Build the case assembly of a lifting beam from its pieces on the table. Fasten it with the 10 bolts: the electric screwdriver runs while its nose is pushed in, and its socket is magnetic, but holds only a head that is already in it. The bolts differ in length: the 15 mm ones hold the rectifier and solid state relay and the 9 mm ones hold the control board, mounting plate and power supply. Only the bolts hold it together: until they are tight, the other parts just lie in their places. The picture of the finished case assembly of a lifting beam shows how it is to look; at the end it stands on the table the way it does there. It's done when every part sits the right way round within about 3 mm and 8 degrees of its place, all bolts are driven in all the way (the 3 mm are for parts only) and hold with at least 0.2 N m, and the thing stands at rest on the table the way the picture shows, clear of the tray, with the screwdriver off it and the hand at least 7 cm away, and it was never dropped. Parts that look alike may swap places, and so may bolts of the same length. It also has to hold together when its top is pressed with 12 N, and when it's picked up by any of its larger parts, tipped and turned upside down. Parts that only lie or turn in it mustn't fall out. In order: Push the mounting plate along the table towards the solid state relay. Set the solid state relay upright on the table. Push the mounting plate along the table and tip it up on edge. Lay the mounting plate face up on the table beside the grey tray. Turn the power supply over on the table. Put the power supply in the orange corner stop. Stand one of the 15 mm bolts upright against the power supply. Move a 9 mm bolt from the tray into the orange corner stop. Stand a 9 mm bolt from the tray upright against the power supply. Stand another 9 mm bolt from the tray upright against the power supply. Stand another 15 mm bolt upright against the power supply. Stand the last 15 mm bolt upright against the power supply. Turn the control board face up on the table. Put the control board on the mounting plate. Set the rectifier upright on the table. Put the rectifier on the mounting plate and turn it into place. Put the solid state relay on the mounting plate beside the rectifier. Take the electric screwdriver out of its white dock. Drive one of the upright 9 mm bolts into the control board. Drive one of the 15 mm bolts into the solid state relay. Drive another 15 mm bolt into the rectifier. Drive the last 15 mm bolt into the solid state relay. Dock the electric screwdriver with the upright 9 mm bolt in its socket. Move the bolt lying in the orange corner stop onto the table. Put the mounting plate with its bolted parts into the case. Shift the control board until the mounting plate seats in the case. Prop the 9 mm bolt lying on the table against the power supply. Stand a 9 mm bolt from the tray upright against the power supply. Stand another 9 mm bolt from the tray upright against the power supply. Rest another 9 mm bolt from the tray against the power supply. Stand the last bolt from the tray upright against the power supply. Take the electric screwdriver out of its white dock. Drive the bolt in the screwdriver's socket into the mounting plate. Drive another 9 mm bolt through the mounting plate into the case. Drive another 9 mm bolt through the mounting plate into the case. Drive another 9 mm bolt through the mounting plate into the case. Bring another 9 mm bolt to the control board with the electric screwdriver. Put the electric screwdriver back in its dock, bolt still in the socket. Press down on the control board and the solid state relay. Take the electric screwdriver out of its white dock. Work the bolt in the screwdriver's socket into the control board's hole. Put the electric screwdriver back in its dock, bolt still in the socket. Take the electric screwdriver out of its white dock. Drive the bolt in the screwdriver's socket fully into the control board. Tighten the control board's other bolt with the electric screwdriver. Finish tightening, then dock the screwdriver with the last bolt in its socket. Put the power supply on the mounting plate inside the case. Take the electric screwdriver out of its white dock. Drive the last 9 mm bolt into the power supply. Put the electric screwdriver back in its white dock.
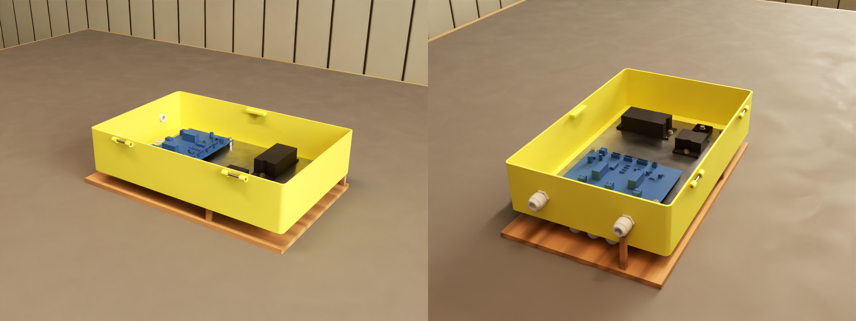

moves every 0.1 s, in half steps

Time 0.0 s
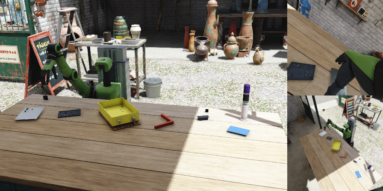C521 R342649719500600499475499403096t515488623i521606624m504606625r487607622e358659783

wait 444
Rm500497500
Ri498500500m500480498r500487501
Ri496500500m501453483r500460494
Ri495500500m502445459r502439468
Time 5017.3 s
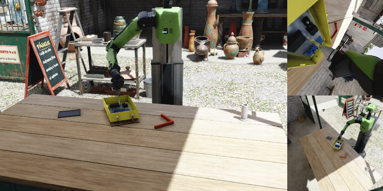C521 R446656697456516412589517458000t537565602i520535572m506534571r491530567e437619818

hold
R501498502
hold
hold
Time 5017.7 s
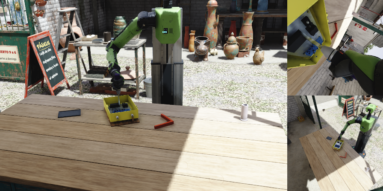C521 R446656697456516412589517458000t537565602i520535572m506534571r491530567e437619818

Rt497506496i501507482m499508485
hold
hold
hold
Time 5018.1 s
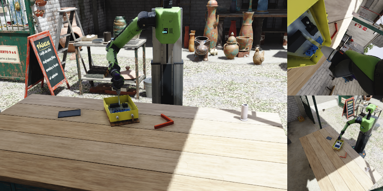C521 R446656697456516412589517458000t536565602i519535572m505534571r491530567e437619818

hold
hold
Rm500508486
Rt497506497i502507482
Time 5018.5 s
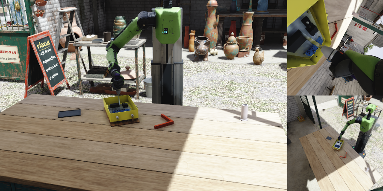C521 R446656697456516412589517458000t536565602i519535572m505534571r491530567e437619818

hold
hold
hold
hold
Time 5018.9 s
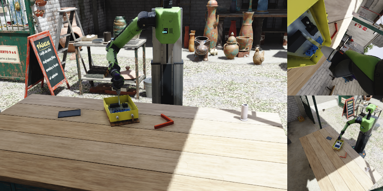C521 R446656697456516412589517458000t536565602i520535572m505534571r491530567e437619818

Rm501508485
hold
hold
R498502501500502500500
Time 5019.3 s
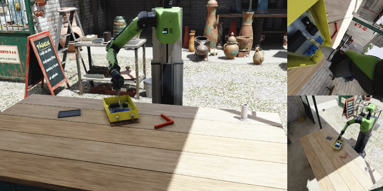C521 R446656697456516412589517458000t536565602i520535572m506534571r491530567e437619818

R497506499500504500500
R496510500
R495512498500504500500
Rm500508485
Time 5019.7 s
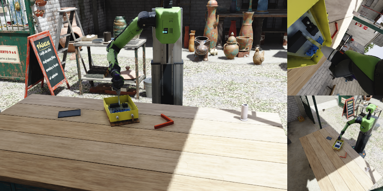C521 R446657697454516413589517457000t536565602i520535572m506534571r491530567e438620818

Rt498506496
hold
hold
hold
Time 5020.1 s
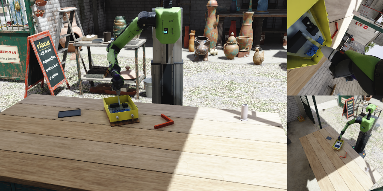C521 R446657697454517413588517456000t536565602i520535572m506534571r491530567e438620818

hold
hold
Rr498510484
hold
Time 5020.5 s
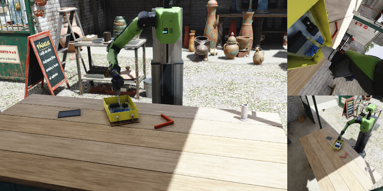C521 R445657697454517413588517456000t536565602i520535572m506534571r491530567e438620818

hold
Rr499510484
hold
R497508499m500508485
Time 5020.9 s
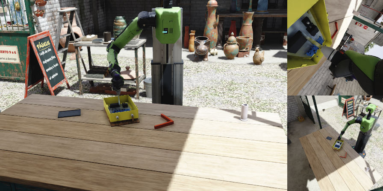C521 R446657697454517413589517457000t536565602i520535572m506534571r491530567e438620818

hold
hold
hold
Rr500510484
